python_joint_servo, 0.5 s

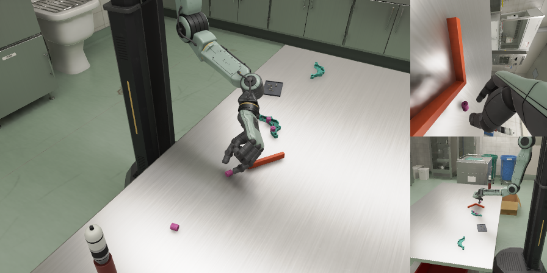R joints 28 4 75 -61 -50 17, 440 -392 807, -41 -66 -63, 84 -55 2, 17, tips 20 31 149, 20 82 150, 8 53 89, -13 48 80. Torso joints 755. Base. Camera 694 -1130 1542, -33 71 -63, 91 41 -1
arm.servo_j([0.488, 0.063, 1.314, -1.069, -0.878, 0.298])
arm.gripper.move(0.017)
arm.move_thumb(0.020, 0.031, 0.149)
arm.move_index(0.020, 0.082, 0.150)
arm.move_middle(0.008, 0.053, 0.089)
arm.move_ring(-0.013, 0.048, 0.080)
torso.move(0.755)
base.move(0.000, 0.000, 0.000)

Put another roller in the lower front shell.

arm.servo_j([0.463, 0.081, 1.232, -1.177, -0.885, 0.379])
arm.gripper.move(0.018)
arm.move_ring(-0.014, 0.048, 0.080)
